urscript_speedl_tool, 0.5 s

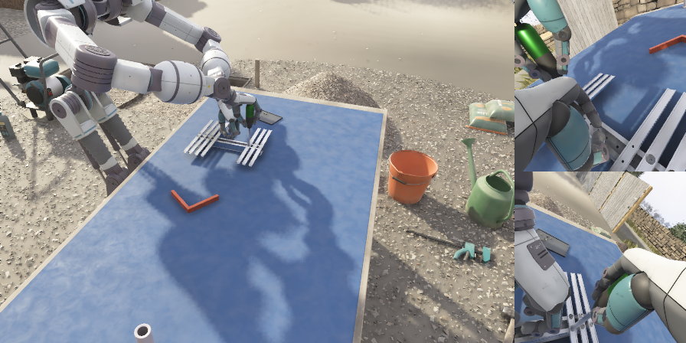R -27 813 1463, 18 98 5, 78 -17 60, 15, tips 22 43 152, 34 74 154, 9 82 154. L -117 924 1512, -6 98 -20, -68 11 73, 0, tips 24 -44 133, 27 -73 135, 9 -54 93. Base. Camera 968, 1 59 81, 100 -2 0

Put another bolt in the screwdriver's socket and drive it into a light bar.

speedl(in_tool([0.001, 0.001, 0.000, 0.00, 0.00, 0.00]), a=5) # right
rq_move(255) # right
set_thumb([0.000, 0.000, 0.000]) # right
set_index([0.000, 0.002, 0.002]) # right
set_middle([0.000, 0.000, 0.000]) # right
speedl(in_tool([0.000, 0.000, 0.000, 0.00, 0.00, 0.00]), a=5) # left
rq_move(254) # left
set_thumb([0.000, 0.000, 0.000]) # left
set_index([0.000, 0.000, 0.000]) # left
set_middle([0.000, 0.000, 0.000]) # left
set_base([0.000, 0.000, 0.000])
